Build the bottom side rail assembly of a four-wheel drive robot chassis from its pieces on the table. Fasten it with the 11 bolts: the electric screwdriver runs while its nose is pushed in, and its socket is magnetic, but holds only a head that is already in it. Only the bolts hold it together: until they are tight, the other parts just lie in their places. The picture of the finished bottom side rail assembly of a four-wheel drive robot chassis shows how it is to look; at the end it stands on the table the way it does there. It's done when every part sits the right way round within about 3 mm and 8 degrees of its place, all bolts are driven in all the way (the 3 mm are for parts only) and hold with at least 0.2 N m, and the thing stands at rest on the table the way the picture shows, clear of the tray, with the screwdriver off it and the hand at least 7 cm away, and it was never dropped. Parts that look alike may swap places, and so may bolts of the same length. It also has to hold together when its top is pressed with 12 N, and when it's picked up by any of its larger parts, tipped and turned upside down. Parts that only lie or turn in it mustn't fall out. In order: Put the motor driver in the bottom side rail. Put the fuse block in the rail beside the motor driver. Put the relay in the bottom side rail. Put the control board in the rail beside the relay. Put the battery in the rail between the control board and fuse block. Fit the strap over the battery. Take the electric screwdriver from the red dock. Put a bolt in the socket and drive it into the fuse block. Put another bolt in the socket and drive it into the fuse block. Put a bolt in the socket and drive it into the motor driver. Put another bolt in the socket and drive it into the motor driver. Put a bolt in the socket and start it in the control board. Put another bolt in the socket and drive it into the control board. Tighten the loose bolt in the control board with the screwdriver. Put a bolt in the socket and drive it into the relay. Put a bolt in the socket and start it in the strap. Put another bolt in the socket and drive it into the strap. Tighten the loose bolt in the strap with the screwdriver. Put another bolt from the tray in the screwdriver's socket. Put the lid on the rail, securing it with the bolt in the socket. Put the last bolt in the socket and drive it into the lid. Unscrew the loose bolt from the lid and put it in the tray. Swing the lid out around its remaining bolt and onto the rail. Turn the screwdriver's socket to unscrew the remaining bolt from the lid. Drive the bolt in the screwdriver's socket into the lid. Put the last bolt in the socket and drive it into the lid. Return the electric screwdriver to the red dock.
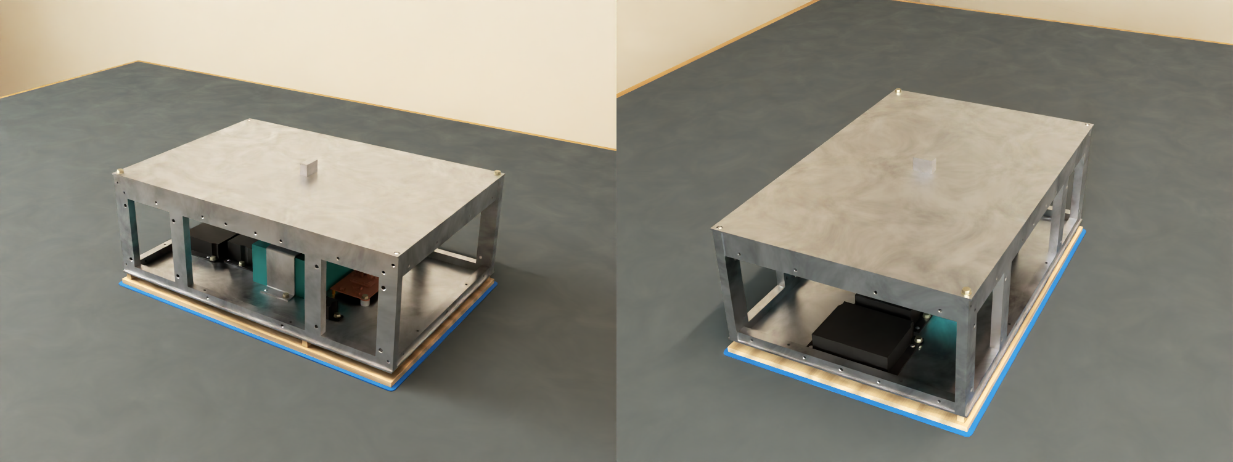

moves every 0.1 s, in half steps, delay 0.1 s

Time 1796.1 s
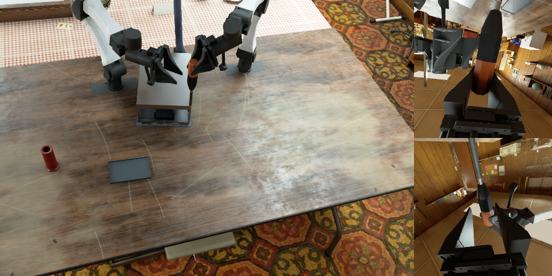C551 R497767531593500463537498593050 L510753526414532459543500410034

hold
hold
hold
hold
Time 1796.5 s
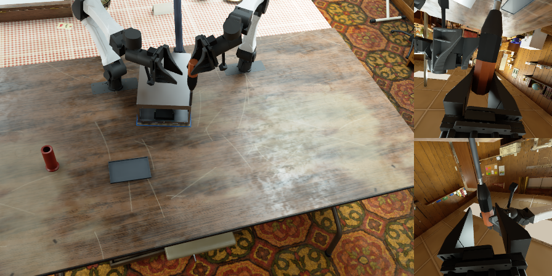C551 R497767531593500463537498593050 L510753526414532459543500410034

hold
hold
hold
hold
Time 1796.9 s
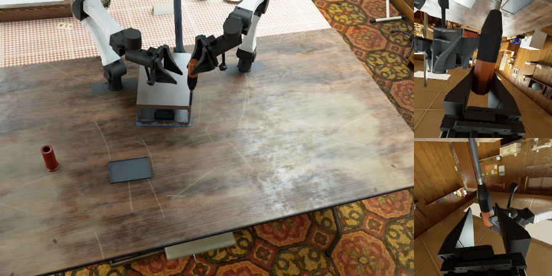C551 R497767531593500463537498593050 L510753526414532459543500410034

hold
hold
hold
hold
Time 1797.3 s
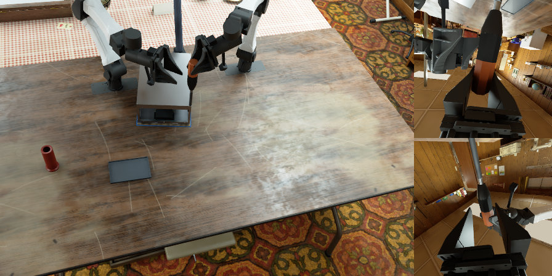C551 R497767531593500463537498593050 L510753526414532459543500410034

hold
hold
hold
hold
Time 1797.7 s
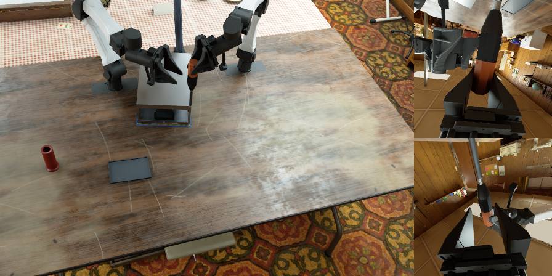C551 R497767531593500463537498593050 L510753526414532459543500410034

hold
hold
hold
hold
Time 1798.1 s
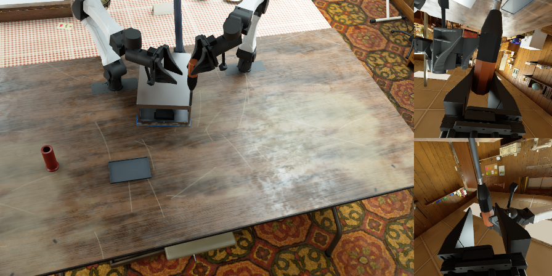C551 R497767531593500463537498593050 L510753526414532459543500410034

hold
hold
hold
hold
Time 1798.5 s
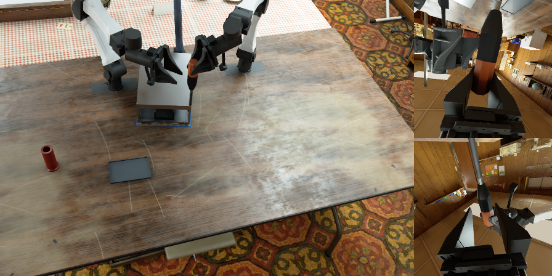C551 R497767531593500463537498593050 L510753526414532459543500410034

hold
hold
hold
hold
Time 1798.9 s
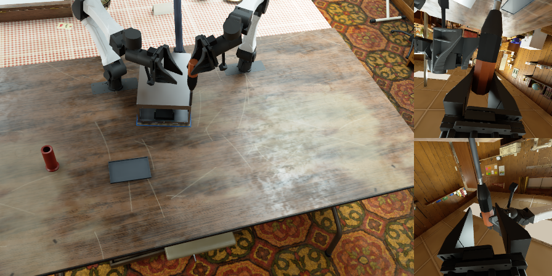C551 R497767531593500463537498593050 L510753526414532459543500410034

hold
hold
hold
hold
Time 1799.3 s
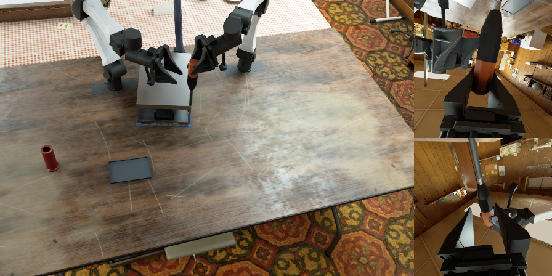C551 R497767531593500463537498593050 L510753526414532459543500410034

hold
hold
hold
hold
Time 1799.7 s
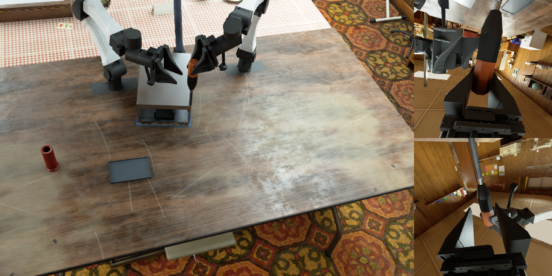C551 R497767531593500463537498593050 L510753526414532459543500410034

R502498501
R507498499
R515498496
R523498494
